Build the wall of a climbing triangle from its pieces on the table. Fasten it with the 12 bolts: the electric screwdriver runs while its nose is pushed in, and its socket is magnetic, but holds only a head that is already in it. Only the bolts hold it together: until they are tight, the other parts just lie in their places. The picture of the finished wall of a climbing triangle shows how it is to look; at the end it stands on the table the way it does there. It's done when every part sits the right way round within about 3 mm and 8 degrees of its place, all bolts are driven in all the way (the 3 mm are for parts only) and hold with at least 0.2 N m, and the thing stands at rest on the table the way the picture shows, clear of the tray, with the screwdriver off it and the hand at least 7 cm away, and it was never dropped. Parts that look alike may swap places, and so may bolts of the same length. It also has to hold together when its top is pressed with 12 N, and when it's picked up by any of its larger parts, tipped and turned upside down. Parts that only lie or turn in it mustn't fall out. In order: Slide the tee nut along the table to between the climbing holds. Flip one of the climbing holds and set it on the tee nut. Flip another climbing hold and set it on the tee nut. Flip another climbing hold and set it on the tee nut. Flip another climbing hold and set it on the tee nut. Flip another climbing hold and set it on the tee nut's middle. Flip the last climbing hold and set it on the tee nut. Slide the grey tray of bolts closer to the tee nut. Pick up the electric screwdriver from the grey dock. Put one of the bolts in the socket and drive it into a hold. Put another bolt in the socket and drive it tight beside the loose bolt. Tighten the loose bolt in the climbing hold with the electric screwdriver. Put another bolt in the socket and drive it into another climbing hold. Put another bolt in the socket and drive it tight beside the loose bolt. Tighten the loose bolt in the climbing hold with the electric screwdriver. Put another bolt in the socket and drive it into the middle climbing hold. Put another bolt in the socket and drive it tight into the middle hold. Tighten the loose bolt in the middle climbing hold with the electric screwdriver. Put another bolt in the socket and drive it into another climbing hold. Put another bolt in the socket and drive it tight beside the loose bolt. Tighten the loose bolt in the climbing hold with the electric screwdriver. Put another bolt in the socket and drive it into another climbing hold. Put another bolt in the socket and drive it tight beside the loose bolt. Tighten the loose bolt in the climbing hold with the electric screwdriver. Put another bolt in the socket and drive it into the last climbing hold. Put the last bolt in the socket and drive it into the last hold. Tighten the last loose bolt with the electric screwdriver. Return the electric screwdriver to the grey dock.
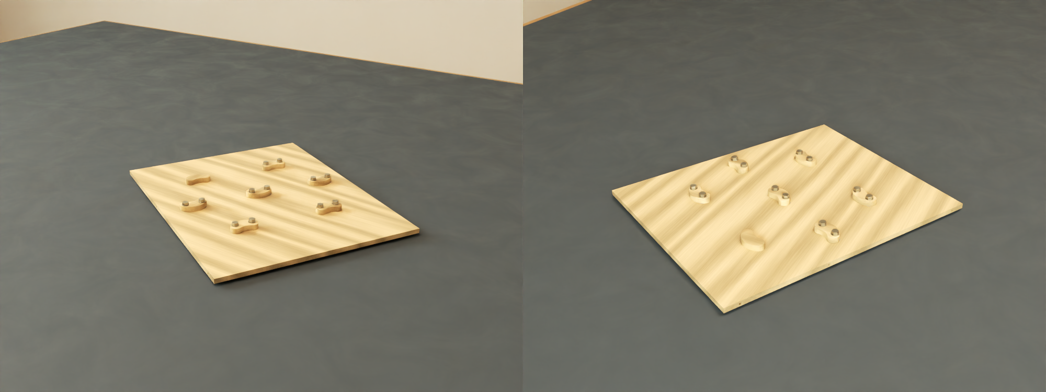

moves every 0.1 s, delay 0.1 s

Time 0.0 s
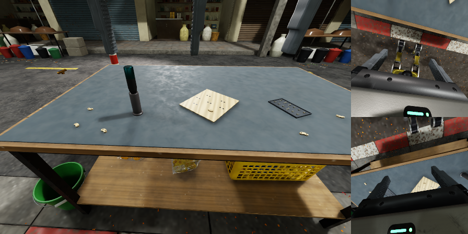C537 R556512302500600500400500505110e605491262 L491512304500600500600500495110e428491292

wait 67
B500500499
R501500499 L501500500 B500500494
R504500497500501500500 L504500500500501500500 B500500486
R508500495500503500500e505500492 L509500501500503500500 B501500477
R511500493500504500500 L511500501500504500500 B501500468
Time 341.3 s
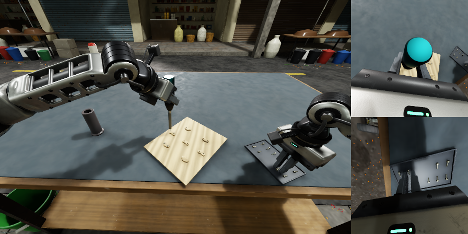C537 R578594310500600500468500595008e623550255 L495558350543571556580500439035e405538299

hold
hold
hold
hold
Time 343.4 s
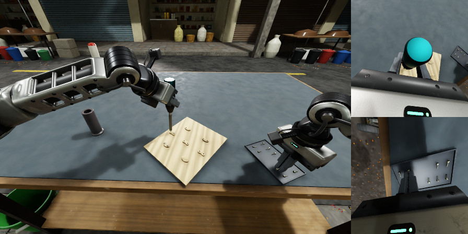C537 R578594310500600500468500595002e623550254 L495560351543571556580500439035e405539299

hold
hold
hold
R500500500500500500508
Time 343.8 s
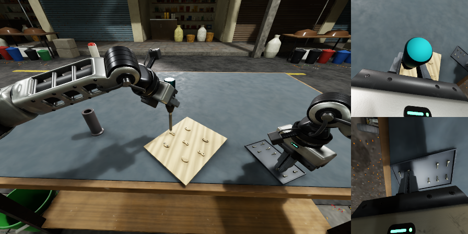C537 R578594310500600500468500595002e623550254 L495560351543571556580500439035e405539299

hold
hold
hold
hold
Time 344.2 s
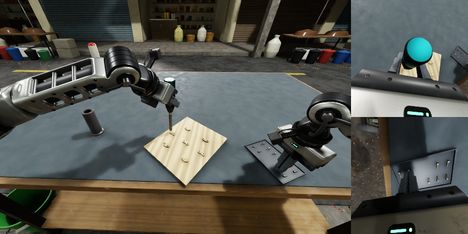C537 R578594310500600500468500595002e623550254 L495560351543571556580500439035e405539299

L500500499
hold
L499502499
L499503499
hold
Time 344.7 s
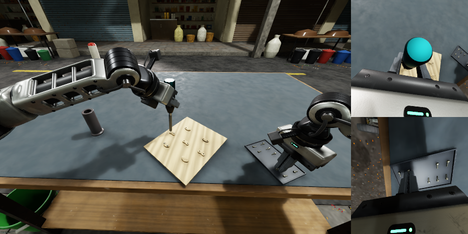C537 R578594310500600500468500595002e623550254 L495561350543571556580500439035e405539298

hold
hold
L500500500
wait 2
L500499499
L500497499
L501497500
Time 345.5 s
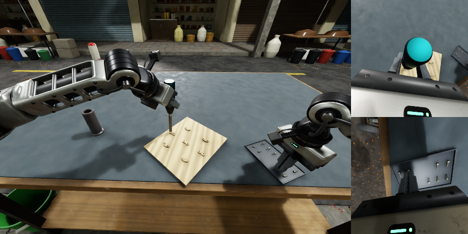C537 R578594310500600500468500595002e623550254 L495561350543571556580500439035e404540298

L502498501
L501501501
L500502500
L500502500
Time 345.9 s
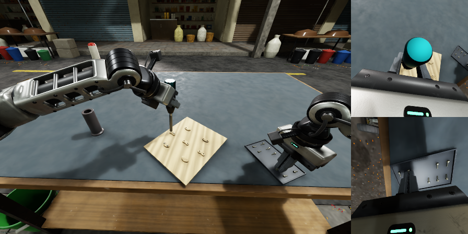C537 R578594310500600500468500595002e623550254 L495561351543571556580500439035e405540299

hold
hold
hold
hold
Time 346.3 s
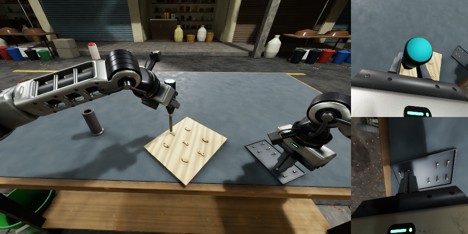C537 R578594310500600500468500595002e623550254 L495561351543570557580500439035e405540299

hold
hold
hold
hold
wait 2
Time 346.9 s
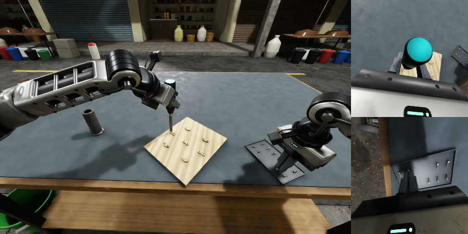C537 R578594310500600500468500595002e623550254 L495561351543570557580500439035e405540299

hold
hold
hold
hold
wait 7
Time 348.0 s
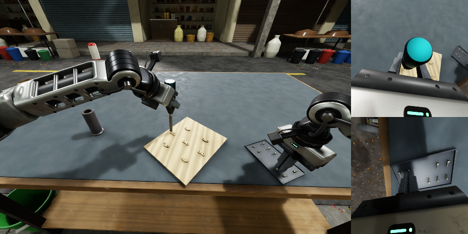C537 R578594310500600500468500595002e623550254 L495561351543570557580500439035e405540299

hold
hold
hold
hold
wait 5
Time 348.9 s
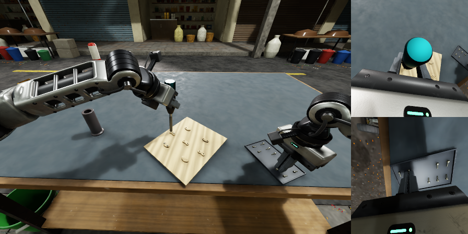C537 R578594310500600500468500595002e623550254 L495561351543570557580500439035e405540299

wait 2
R500497500 L500502500
R499493500 L500504500
R494487502500501502500 L500505500
R487483505500503506500 L500505500
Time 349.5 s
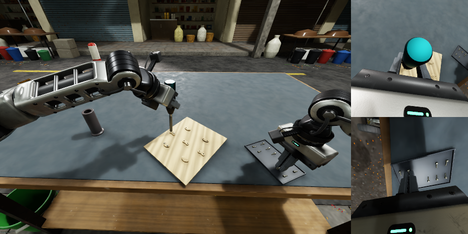C537 R578592310500600500468500595002e623549255 L495562351543570557580500439035e405540299

R472485511500505514500 L500505500
R458490517500508521500
R450493520499509524500
R449494520498509525500
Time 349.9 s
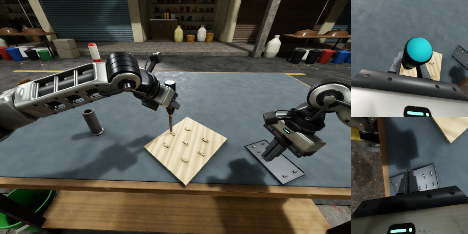C537 R564587315477597501478494597002e621551260 L495562351543570557580500439035e405540299

R449494521498509525500 L501504500
R450495521497508525500
R450495520497508525500
R449494519496508525500 L500504501
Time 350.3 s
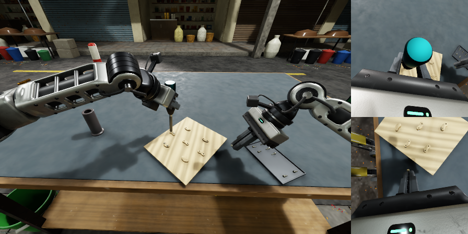C537 R542584324444583501492493599002e615559267 L496562351543570557580500439035e405540299

R450495519496507523500
R453498518496506521500
R462507512497504515500 L500504500
R472516506498502507500
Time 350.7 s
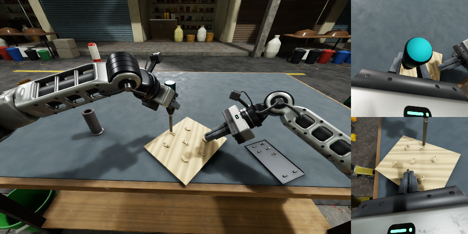C537 R521583331421561503503499600002e606568272 L495562351543570557580500439035e405540299

R482519502500500502500 L501504500
R490517501
R496513500
R499510499
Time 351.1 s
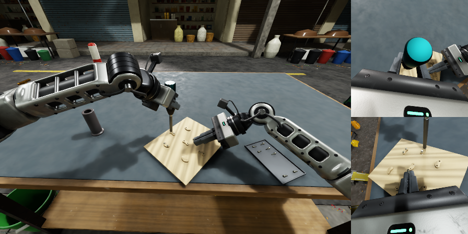C537 R514590332418558503503500600002e601574273 L496563351543570557580500439035e405540299

R500507500
R501505501 L500504500
hold
L500505501
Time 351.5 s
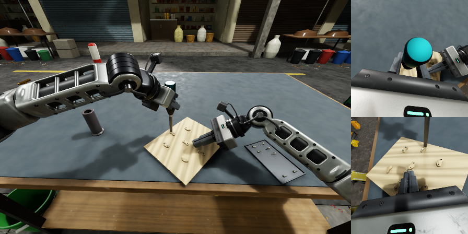C537 R514591332418557503503500600002e600575273 L495563351543570557580500439035e405541299

hold
hold
hold
hold
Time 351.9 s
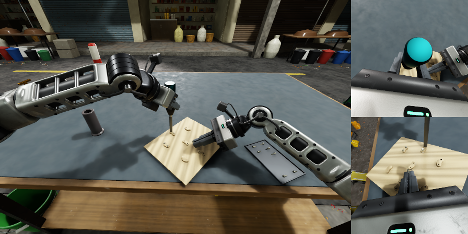C537 R514591332418557503503500600002e600575273 L495563351543570557580500439035e405541299

hold
L501504500
hold
hold
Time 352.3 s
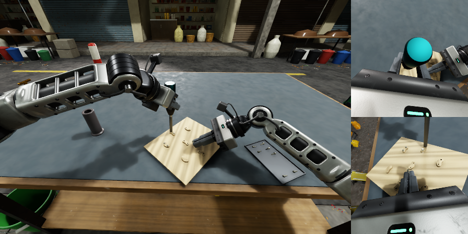C537 R514591332418557503503500600002e600575273 L495563351543570557580500439035e405541299

hold
L501505501
hold
hold
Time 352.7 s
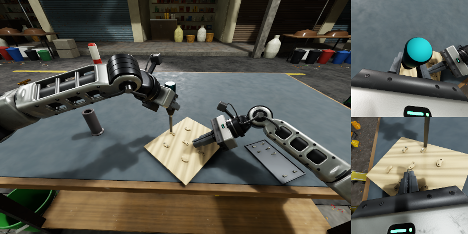C537 R514591332418557503503500600002e600575273 L496563351543570557580500439035e405541299

hold
hold
hold
L500504500
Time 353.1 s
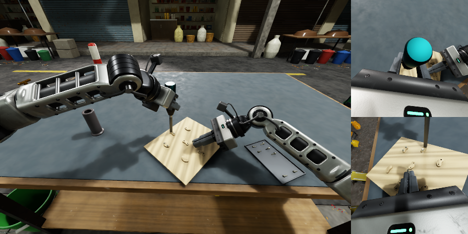C537 R514591332418557503503500600002e600575273 L496563351543570557580500439035e405541299

hold
hold
hold
hold
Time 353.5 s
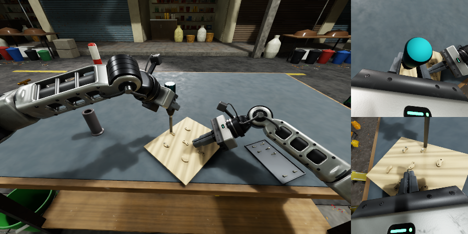C537 R514591332418557503503500600002e600575273 L495563351543570557580500440035e405541299

hold
hold
hold
hold
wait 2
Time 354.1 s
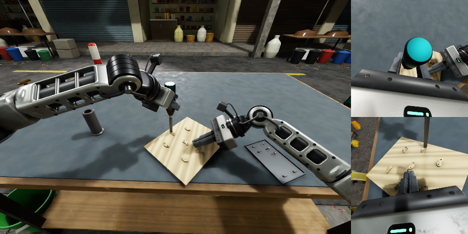C537 R514591332418557503503500600002e600575273 L495563351543570557580500439035e405541299

hold
L500503501
L500496500
L501491500
L504489497
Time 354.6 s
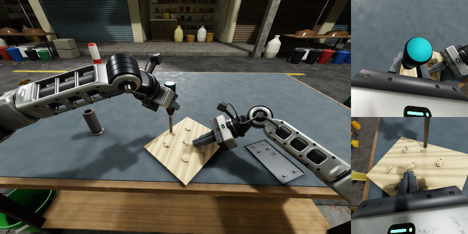C537 R514591332418557503503500600002e600575273 L495563351543570557580500439035e405541299

R501505501500501499500 L507488494
L507495493
L506501494
L503504497
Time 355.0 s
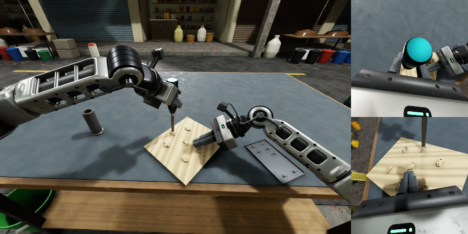C537 R514591332418557503503500600002e600575273 L498560348543571556579500439035e406539300

L501505499
L500505500
L500505501
L499507501
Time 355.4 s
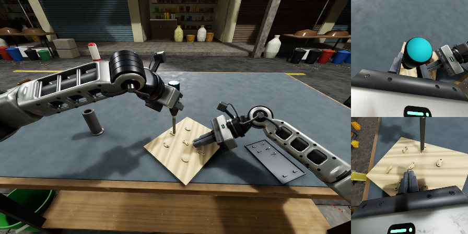C537 R514591332418557503503500600002e600575273 L499561348543570557579500439035e407540300

L500508501
hold
hold
L500506501
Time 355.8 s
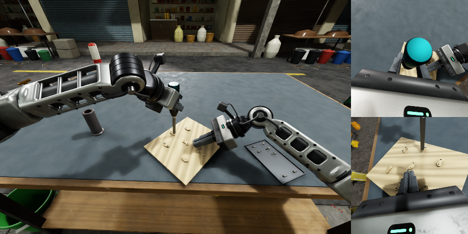C537 R514591332418557503504500600002e600575273 L498562348543570557580500439035e407540300

hold
hold
hold
hold
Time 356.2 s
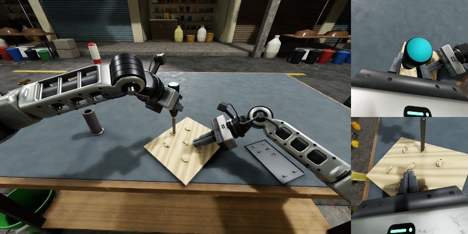C537 R514591332418557503504500600002e600575273 L498562348543570557580500439035e406540300

L500505500
L501506500
hold
L500505501
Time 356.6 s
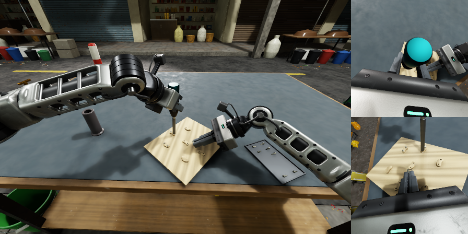C537 R514591332418557503504500600002e600575273 L498563348543570557580500439035e406541300

L500505501
hold
hold
hold
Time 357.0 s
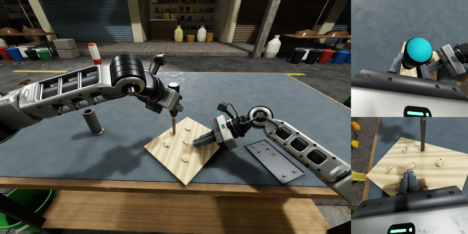C537 R514591332418557503504500600002e600575273 L498563348543570557580500439035e406541300

hold
hold
L501506501
hold
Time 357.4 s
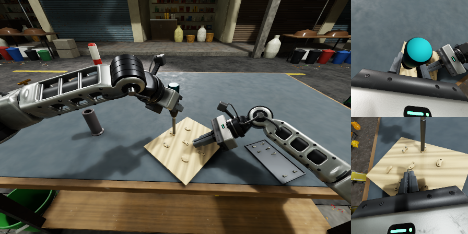C537 R514591332418557503504500600002e600575273 L498563348543570557580500439035e406541300

L500505500
hold
hold
hold
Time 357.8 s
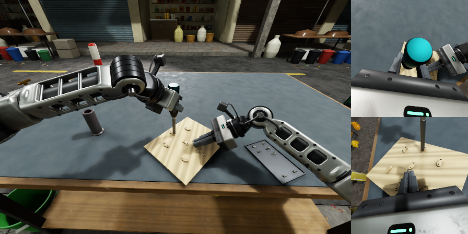C537 R514591332418557503504500600002e600575273 L498563348543570557580500439035e406541300

hold
hold
hold
hold
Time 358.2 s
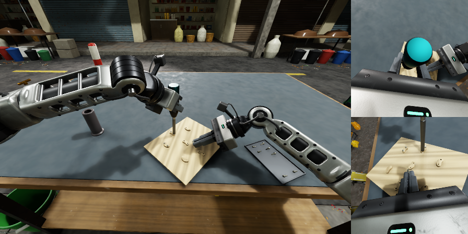C537 R514591332418557503504500600002e600575273 L498563348543570557580500439035e406541300

L501505500
L501506500
hold
hold
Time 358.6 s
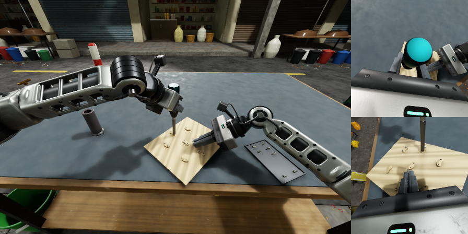C537 R514591332418557503504500600002e600575273 L498563348543570557580500440035e406541300

hold
hold
hold
hold
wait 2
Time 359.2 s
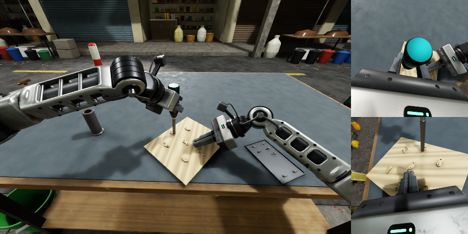C537 R514591332418557503504500600002e600575273 L498563348543570557580500439035e406541300

hold
hold
hold
hold
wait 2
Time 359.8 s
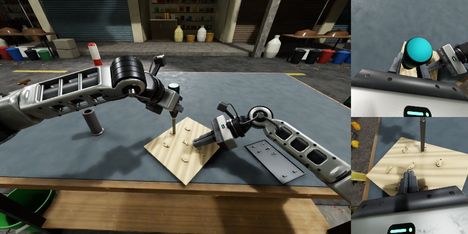C537 R514591332418557503504500600002e600575273 L498563348543570557580500439035e406541300

hold
hold
hold
hold
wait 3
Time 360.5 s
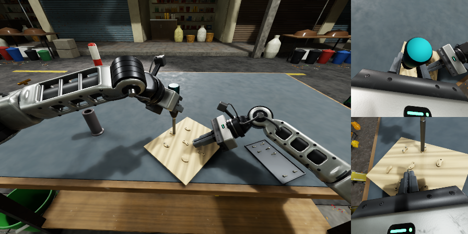C537 R514591332418557503504500600002e600575273 L498563348543570557580500439035e406541300

hold
hold
hold
hold
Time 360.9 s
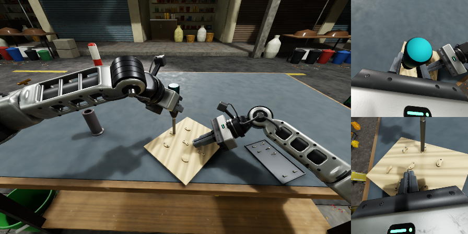C537 R514591332418557503504500600002e600575273 L498563348543570557580500439035e406541300

hold
hold
hold
hold
hold
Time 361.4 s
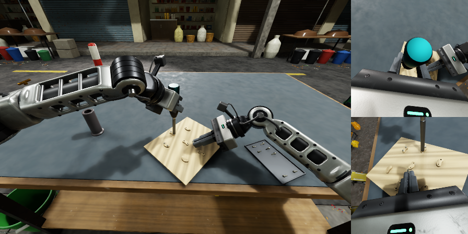C537 R514591332418557503504500600002e600575273 L498563348543570557580500439035e406541300

hold
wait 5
L500504500
L500503500
L500501500
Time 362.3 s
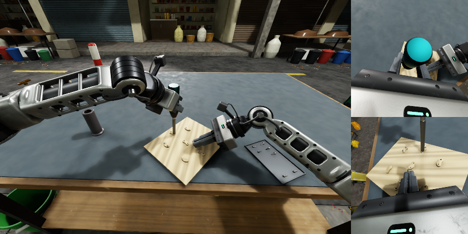C537 R514591332418557503504500600002e600575273 L498563348543570557580500439035e406541300

L500497500
L501492500
R501503501 L501483500
R501499501 L504474498
